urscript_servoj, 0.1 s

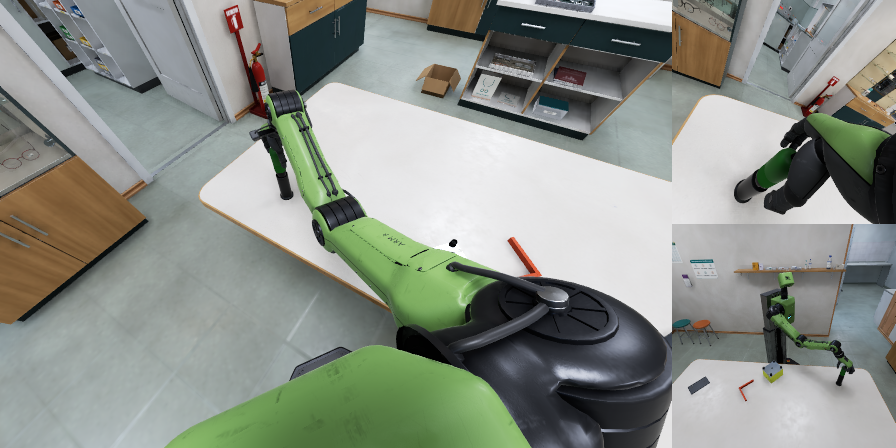R joints 52 -6 62 -78 -8, 722 -81 940, -1 -1 -100, 98 20 -1, 70, tips 15 5 124, 24 89 125, 6 90 125, -10 40 66. Torso joints 692. Base. Head -22 56. Camera 116 -27 1435, 52 -21 -83, -38 -93 0
servoj([0.9032, -0.1122, 1.0830, -1.3588, -0.1359])
rq_move(70)
set_thumb([0.015, 0.005, 0.124])
set_index([0.024, 0.089, 0.125])
set_middle([0.006, 0.090, 0.125])
set_ring([-0.010, 0.040, 0.066])
set_torso([0.692])
set_base([0.000, 0.000, 0.0000])
set_head([-0.3855, 0.9772])

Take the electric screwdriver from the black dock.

servoj([0.8799, -0.1090, 1.0540, -1.3052, -0.1385])
rq_move(69)
set_thumb([0.015, 0.004, 0.124])
set_index([0.024, 0.090, 0.125])
set_middle([0.006, 0.089, 0.125])
set_base([0.000, 0.000, -0.0001])
set_head([-0.3847, 0.9745])
